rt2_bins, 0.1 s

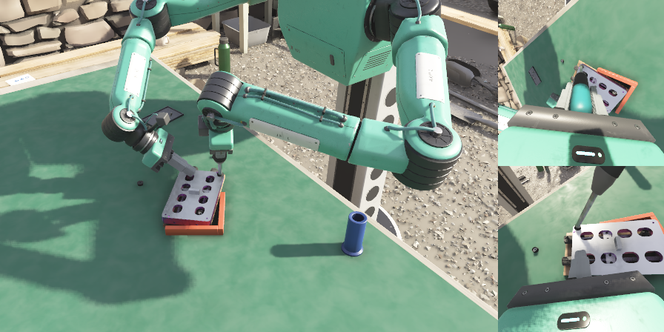R 548 15 804, -60 45 -66, 59 81 2, 0. L 528 138 942, -24 -46 -85, 44 73 -52, 33. Base. Camera 975 887 1527, -46 -66 -59, -82 57 0

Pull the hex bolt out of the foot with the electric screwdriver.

0 128 128 128 128 128 128 254 128 129 127 128 128 128 255 128 128 128
